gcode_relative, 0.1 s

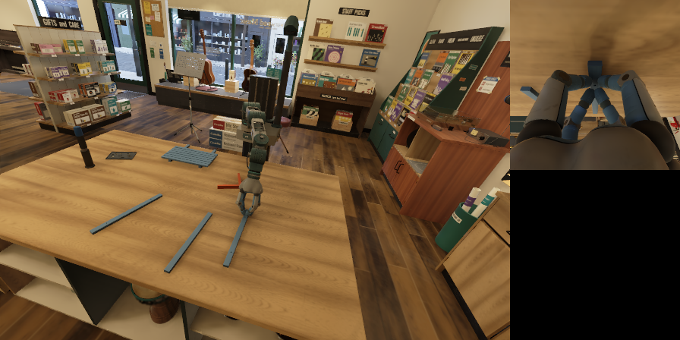R 859 187 30, 47 0 -88, 62 71 33, 11, tips 0 -20 157, 20 0 157, 0 10 154, -11 0 154. Base. Camera 1578 340 695, -84 -16 -51, -24 96 10

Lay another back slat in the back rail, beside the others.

G91 G1 X-6.5 Y2.1 Z0.0 A0.0 B0.2 C-0.5 S0.0
